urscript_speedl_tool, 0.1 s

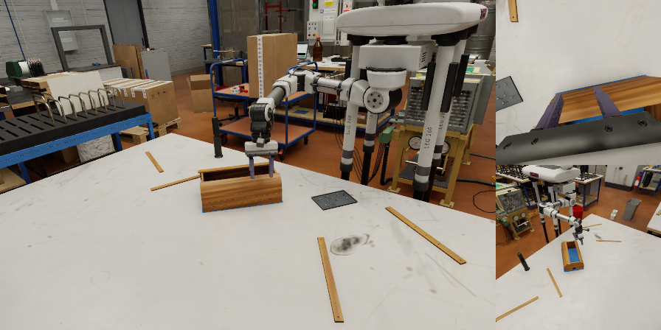R 23 516 1013, -2 98 -19, -98 -5 -17, 58. Base. Camera 661, -2 42 90, 100 5 0

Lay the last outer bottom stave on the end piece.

speedl(in_tool([0.093, -0.033, 0.037, -0.04, 0.10, -1.11]), a=5)
rq_move(120)
set_base([0.000, 0.000, 0.00])
